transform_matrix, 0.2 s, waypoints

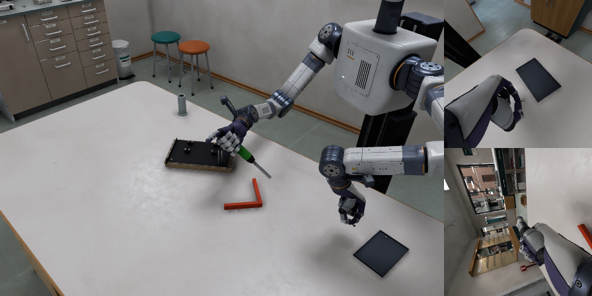R 672 92 267, 24 85 48, 81 10 -58, 0, tips 54 100 78, 22 35 62, 5 29 63, -11 30 68, -28 41 75. L 417 392 78, 26 36 -90, 94 10 31, 0, tips 18 -40 106, 20 -53 107, 6 -45 63, -10 -43 56, -22 -41 51. Base. Camera 1034 867 856, -32 -74 -59, -92 39 0
right matrix: 0.534 0.811 0.238 0.672 -0.524 0.098 0.846 0.092 0.663 -0.576 0.478 0.267; gripper: 0.000; thumb: 0.054 0.100 0.078; index: 0.022 0.035 0.062; middle: 0.005 0.029 0.063; ring: -0.011 0.030 0.068; little: -0.028 0.041 0.075
left matrix: -0.206 0.944 0.259 0.417 0.928 0.104 0.358 0.392 0.311 0.314 -0.897 0.078; gripper: 0.000; thumb: 0.018 -0.040 0.106; index: 0.020 -0.053 0.107; middle: 0.006 -0.045 0.063; ring: -0.010 -0.043 0.056; little: -0.022 -0.041 0.051
base: 0.000 0.000 0.000

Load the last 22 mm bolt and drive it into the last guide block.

right matrix: 0.553 0.785 0.278 0.669 -0.548 0.092 0.831 0.107 0.627 -0.612 0.482 0.249; index: 0.022 0.036 0.061; middle: 0.005 0.032 0.059; ring: -0.011 0.032 0.064; little: -0.028 0.041 0.073
left matrix: -0.089 0.933 0.350 0.422 0.936 -0.041 0.348 0.378 0.339 0.359 -0.870 0.079; thumb: 0.018 -0.043 0.104; index: 0.020 -0.050 0.106; ring: -0.010 -0.043 0.055; little: -0.021 -0.041 0.051
